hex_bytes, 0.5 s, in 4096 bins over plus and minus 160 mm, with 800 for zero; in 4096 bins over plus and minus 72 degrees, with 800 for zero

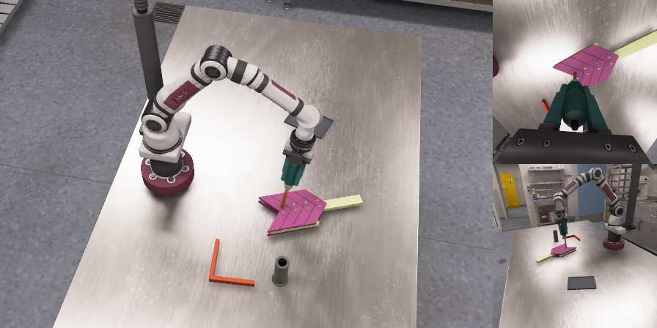R 144 1353 958, -14 98 -13, 92 8 -39, 30. Camera 1514, 1 80 60, 100 -1 0

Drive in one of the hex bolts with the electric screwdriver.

9048727EB877714803FFF
